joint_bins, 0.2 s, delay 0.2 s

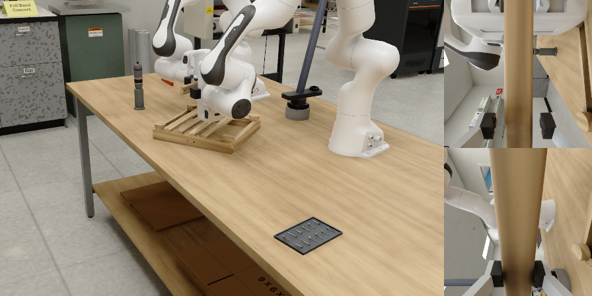R joints 2 19 16 141 82 88 -69, 374 -34 200, -42 91 1, -1 1 -100, 28. L joints -11 23 27 135 99 75 -68, 499 41 201, 0 -100 0, 0 0 -100, 46. Camera 1286 1488 658, -49 -79 -38, -86 52 3

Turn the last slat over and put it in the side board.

131 110 129 134 127 115 137 1 124 126 125 131 122 133 129 147
